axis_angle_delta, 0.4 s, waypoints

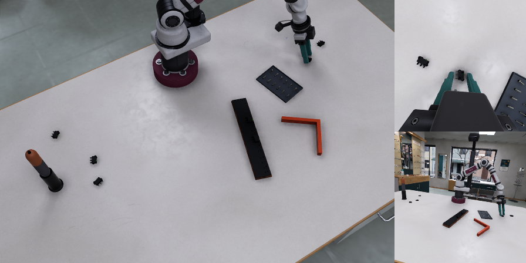R 214 460 19, 30 22 -93, 59 -81 0, 32. Camera 888 -409 1184, -44 25 -86, 50 86 -1

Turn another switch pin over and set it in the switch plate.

position: 0.0 0.0 -0.4; rotation: 0.25 0.93 0.26 0.4
